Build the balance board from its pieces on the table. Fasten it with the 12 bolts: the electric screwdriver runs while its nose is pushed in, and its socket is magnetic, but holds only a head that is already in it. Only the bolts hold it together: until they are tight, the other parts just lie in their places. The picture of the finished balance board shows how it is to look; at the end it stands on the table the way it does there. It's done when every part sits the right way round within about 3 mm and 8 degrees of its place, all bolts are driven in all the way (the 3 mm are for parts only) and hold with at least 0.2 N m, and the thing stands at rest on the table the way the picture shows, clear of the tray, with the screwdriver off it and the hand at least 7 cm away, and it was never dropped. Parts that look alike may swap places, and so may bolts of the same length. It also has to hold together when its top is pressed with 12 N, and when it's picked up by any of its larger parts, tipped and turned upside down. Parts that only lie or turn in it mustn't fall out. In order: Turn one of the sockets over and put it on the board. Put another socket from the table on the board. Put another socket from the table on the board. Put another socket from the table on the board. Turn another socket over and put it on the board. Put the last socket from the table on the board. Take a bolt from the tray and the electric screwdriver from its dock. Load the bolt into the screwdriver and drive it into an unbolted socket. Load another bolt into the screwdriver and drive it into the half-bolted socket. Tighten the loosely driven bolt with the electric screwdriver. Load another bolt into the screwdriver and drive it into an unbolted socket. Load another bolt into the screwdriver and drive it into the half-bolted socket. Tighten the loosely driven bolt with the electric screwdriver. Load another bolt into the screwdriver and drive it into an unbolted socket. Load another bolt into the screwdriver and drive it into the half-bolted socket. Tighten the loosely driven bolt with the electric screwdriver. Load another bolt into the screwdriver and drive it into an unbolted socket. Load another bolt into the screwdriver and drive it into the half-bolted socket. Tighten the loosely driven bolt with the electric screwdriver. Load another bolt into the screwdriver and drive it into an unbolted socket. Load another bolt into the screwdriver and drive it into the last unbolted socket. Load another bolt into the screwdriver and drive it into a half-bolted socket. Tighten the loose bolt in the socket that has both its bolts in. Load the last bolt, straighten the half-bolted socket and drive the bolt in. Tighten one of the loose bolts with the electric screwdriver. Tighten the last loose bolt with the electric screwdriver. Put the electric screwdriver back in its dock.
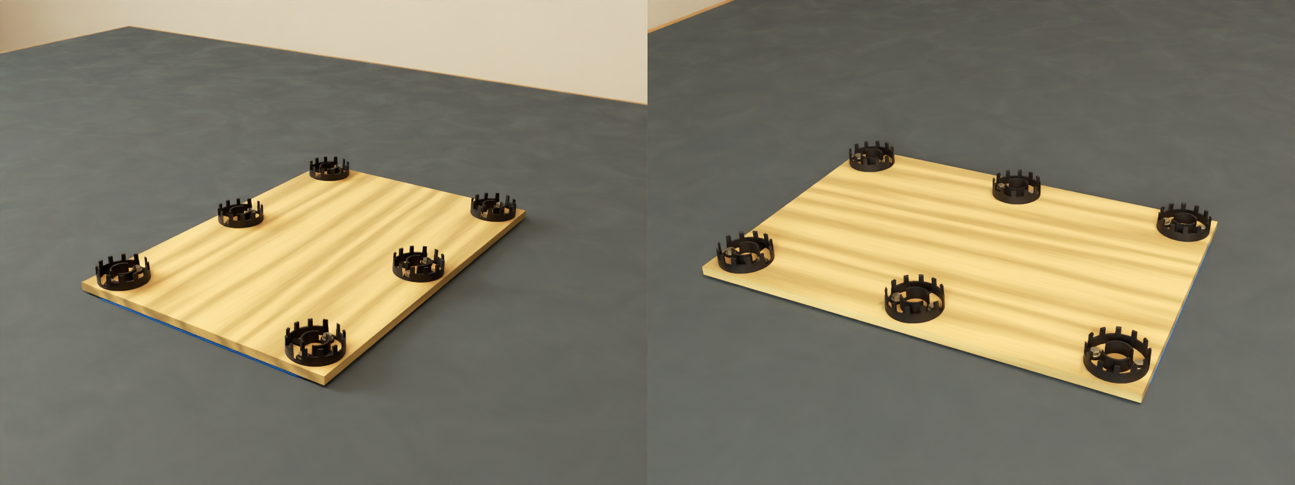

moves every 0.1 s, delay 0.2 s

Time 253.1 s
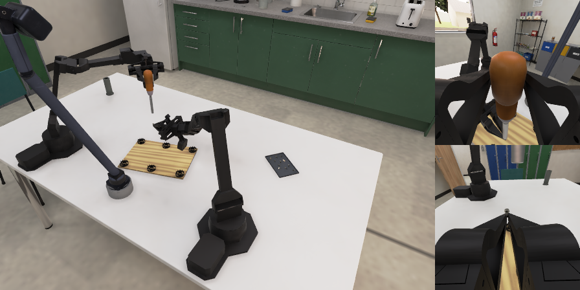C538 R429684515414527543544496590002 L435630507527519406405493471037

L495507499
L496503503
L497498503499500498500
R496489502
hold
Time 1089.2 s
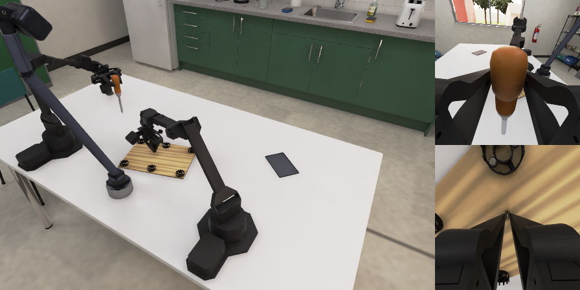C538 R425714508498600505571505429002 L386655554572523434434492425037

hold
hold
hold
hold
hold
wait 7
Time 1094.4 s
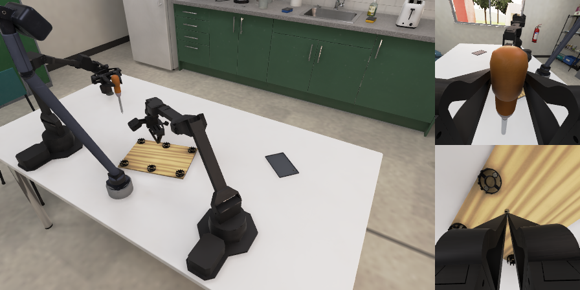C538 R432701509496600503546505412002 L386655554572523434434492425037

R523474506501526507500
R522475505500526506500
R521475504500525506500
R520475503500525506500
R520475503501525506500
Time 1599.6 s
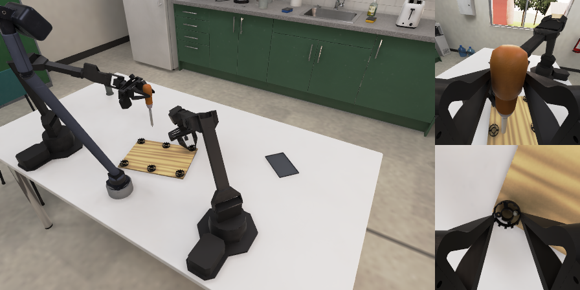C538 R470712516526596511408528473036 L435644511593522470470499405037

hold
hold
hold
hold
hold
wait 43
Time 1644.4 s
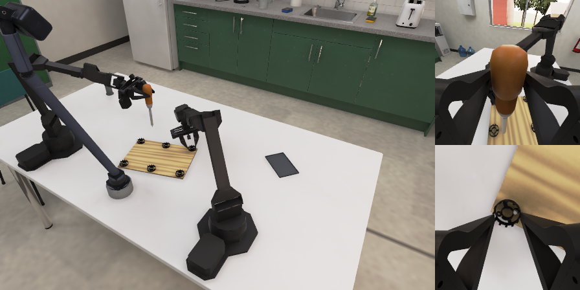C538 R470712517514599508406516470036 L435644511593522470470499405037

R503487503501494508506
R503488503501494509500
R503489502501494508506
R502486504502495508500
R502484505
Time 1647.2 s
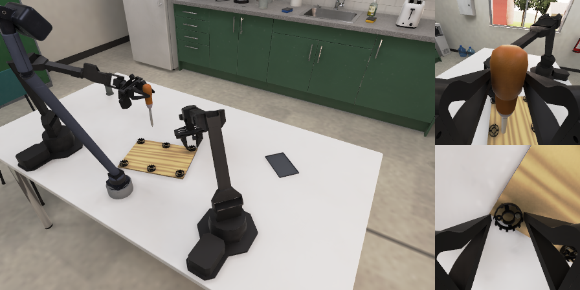C538 R471714516500600505409502458045 L435644511593522470470499405037

hold
R496485503
hold
hold
hold
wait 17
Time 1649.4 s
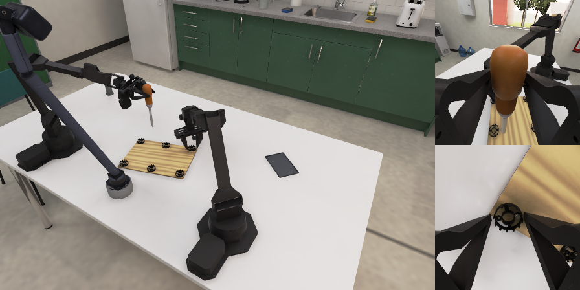C538 R471714516500600505409502458045 L435644511593522470470499405037

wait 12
R496485504504500501474
hold
hold
R497485504
R497485504504500502490
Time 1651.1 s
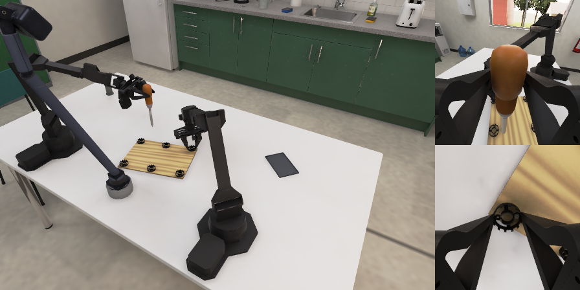C538 R470714516500600505409502458038 L435644511593522470470499405037

R497485504503500502490
R497485504503500502490
hold
hold
hold
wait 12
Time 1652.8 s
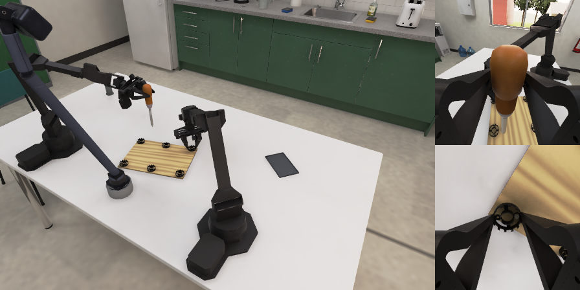C538 R470714516500600505409502458037 L435644511593522470470499405037

hold
hold
hold
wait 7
R497485504504500501500
hold
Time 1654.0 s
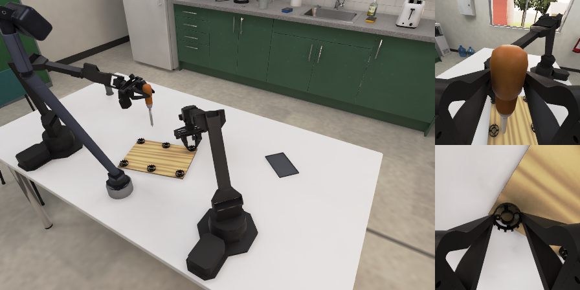C538 R470714516500600505409502458037 L435644511593522470470499405037

hold
hold
hold
hold
hold
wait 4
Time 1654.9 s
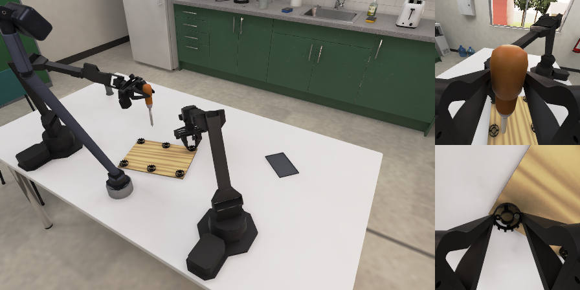C538 R470714516500600505409502458037 L435644511593522470470499405037

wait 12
R497484504503502502500
R498483504503505502500
R499483504503508502500
R500483504504511502500
R501484503504512502500
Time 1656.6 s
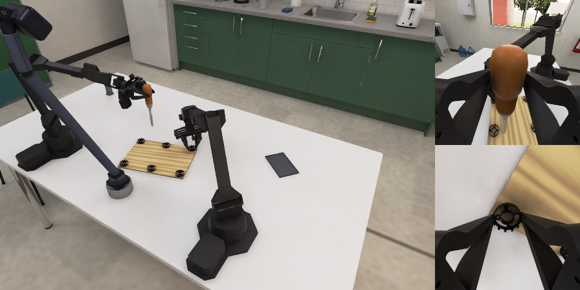C538 R470714516500600505408502462037 L435644511593522470470499405037

R501484503504513502500
R501484503504511502500
R501483504503508502500
hold
hold
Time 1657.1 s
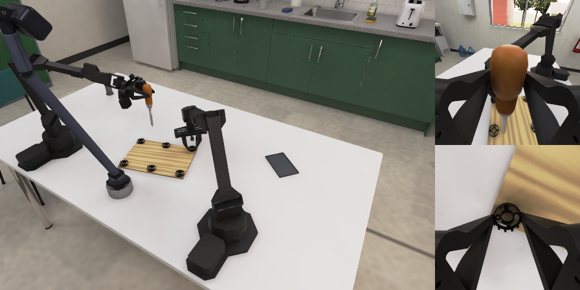C538 R471714515500600505403501475037 L435644511593522470470499405037

hold
hold
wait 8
R499485504
R497488503503500500500
R497491502502500499500
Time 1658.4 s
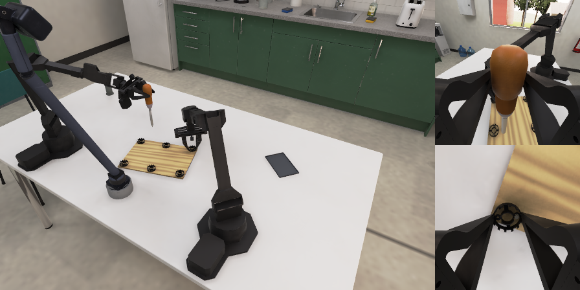C538 R471714515500600505403501477037 L435644511593522470470499405037

R497495501501500498500
R498496500501500498500
R498497500501500497500
R498498500
R498498500501500497500
R498498500501500497500
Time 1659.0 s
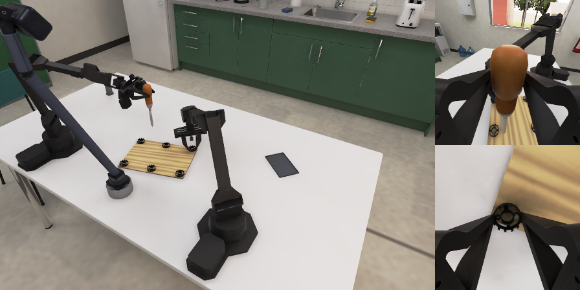C538 R471714515503600506403504477037 L435644511593522470470499405037

R498498500501500497500
R498498500501499497500
R498498500501499497500
R498498500500499497500
R498497500500500497500
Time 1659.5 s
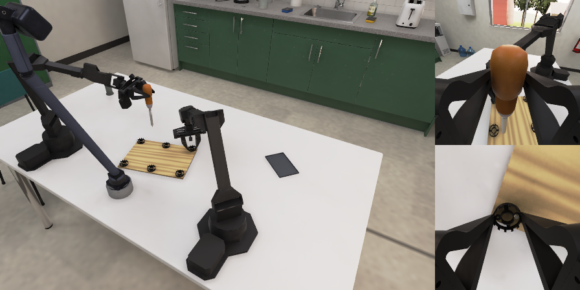C538 R471714515506600507403507477037 L435644511593522470470499405037

R498497500500500497500
R498497500501500497500
R498497500501500497500
hold
hold
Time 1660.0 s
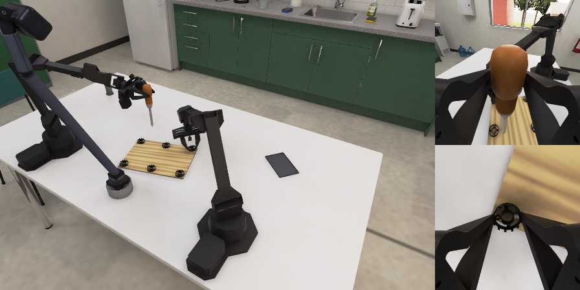C538 R471714515509599507403510477037 L435644511593522470470499405037

R498498500
hold
hold
hold
hold
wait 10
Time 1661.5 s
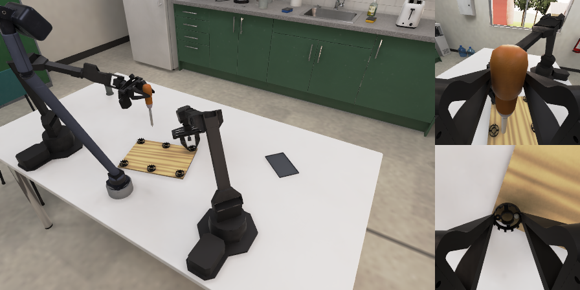C538 R471714515511599508403512477037 L435644511593522470470499405037

hold
hold
hold
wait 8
R498498500500499499500
hold
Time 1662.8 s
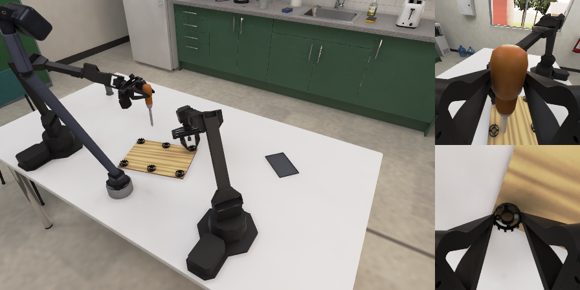C538 R471714515511599508403512477037 L435644511593522470470499405037

R498498499500500498500
R497498499501500498500
R497499499501500497500
hold
R498499499500500497500
hold
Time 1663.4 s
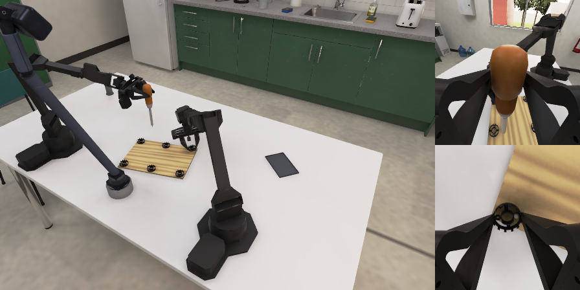C538 R470713515513599508404515477037 L435644511593522470470499405037

R497499499500500497500
hold
R497499500501500497500
hold
hold
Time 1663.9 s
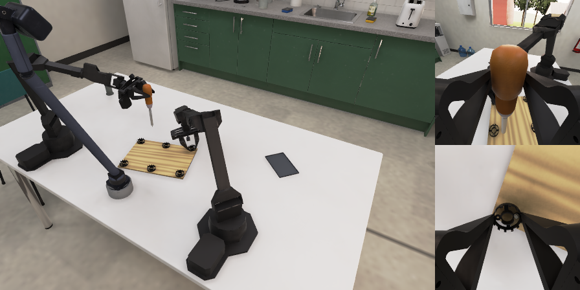C538 R470713515516598509404518478037 L435644511593522470470499405037

R498499500500499498500
hold
R498499500501499498500
hold
hold
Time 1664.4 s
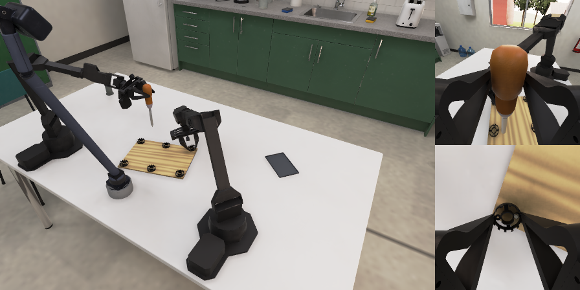C538 R470713515517598509404519478037 L435644511593522470470499405037

R498499499
R498499499500500499500
hold
hold
hold
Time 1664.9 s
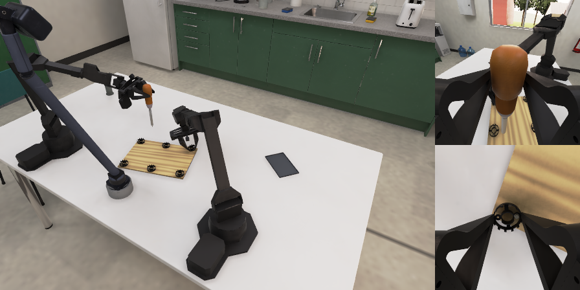C538 R470713515519598509405520477037 L435644511593522470470499405037

hold
hold
hold
hold
hold
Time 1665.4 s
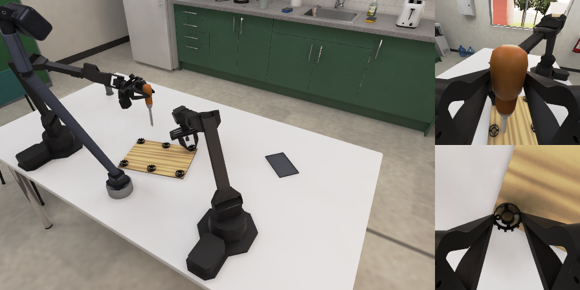C538 R470713515519598509405520477037 L435644511593522470470499405037

hold
hold
hold
hold
hold
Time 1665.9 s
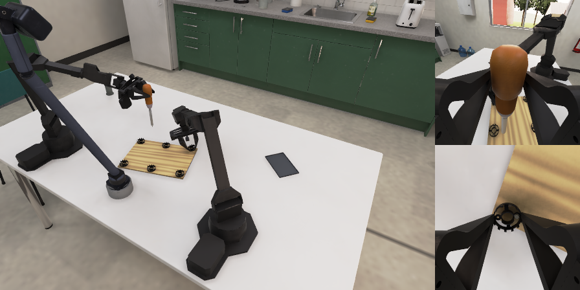C538 R470713515519598509405520477037 L435644511593522470470499405037

hold
hold
hold
hold
hold
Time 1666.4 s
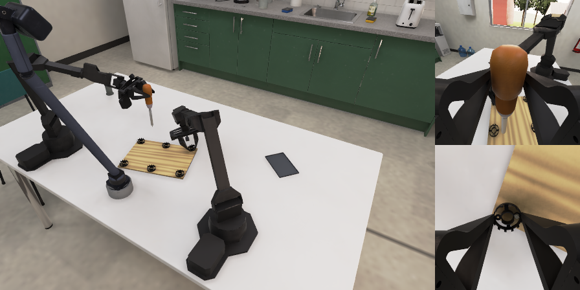C538 R470713515519598509405520477037 L435644511593522470470499405037

hold
hold
hold
hold
hold
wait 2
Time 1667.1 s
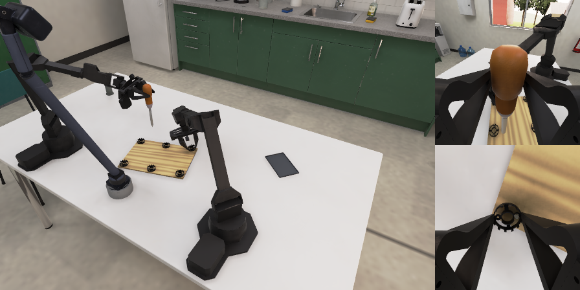C538 R470713515519598509405521477037 L435644511593522470470499405037

hold
hold
hold
hold
hold
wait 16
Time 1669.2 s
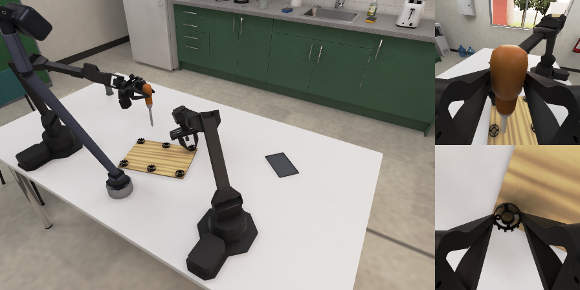C538 R470713515519598509405521477037 L435644511593522470470499405037

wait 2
R500498500500500500500
R502497501500500501500
R503495501500500502500
R503493501500500503500
R502492501501500504500
R502491502501500504500
R502490502501500504500
R501488503501500504500
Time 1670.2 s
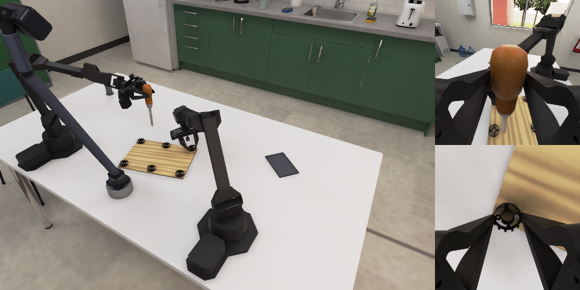C538 R470713515517598509404519477037 L435644511593522470470499405037

R501487503502500504500
R500486504502500505500
hold
R501486504502500505500
R501486504503500505500
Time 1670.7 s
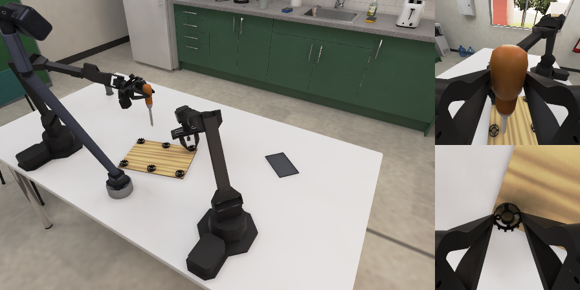C538 R470713515513599508404515477037 L435644511593522470470499405037

R501486504503500505500
R501486503503500505500
R501486503502500505500
R501486503502500505500
R501486504502500505500
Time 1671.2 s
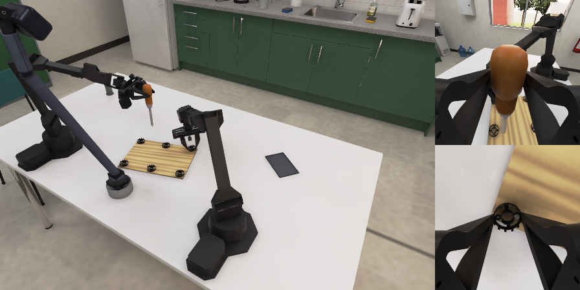C538 R471714515509599507403510477037 L435644511593522470470499405037

R501487503502500505500
hold
R501487504502500504500
R501487504502500504500
R501487504502500504500
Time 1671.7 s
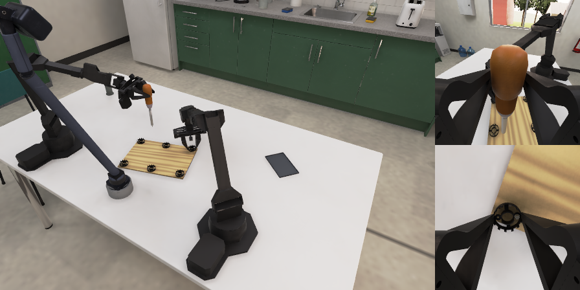C538 R471714515504600506403505477037 L435644511593522470470499405037

hold
R500486503503500503500
hold
hold
hold
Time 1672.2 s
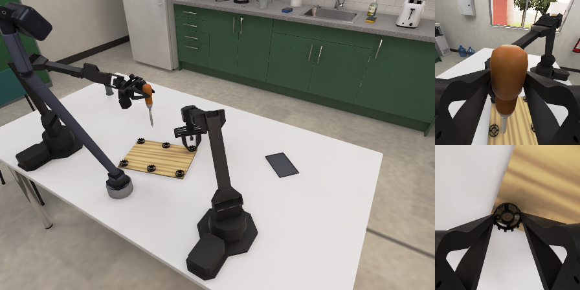C538 R471714515501600505403502477037 L435644511593522470470499405037

hold
hold
hold
hold
hold
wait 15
